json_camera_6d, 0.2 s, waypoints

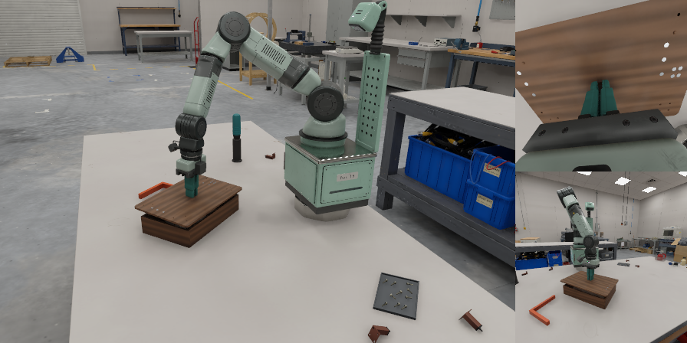R -214 67 1314, -6 91 40, 48 -32 81, 7. Camera 659, 1 -93 -37
{"arm": {"position": [-0.214, 0.067, 1.314], "rotation": [-0.873, -0.241, 0.423, 0.484, -0.325, 0.813], "gripper": 0.007}}

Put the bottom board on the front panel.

{"arm": {"position": [-0.213, 0.073, 1.317], "rotation": [-0.874, -0.240, 0.422, 0.482, -0.324, 0.814], "gripper": 0.000}}
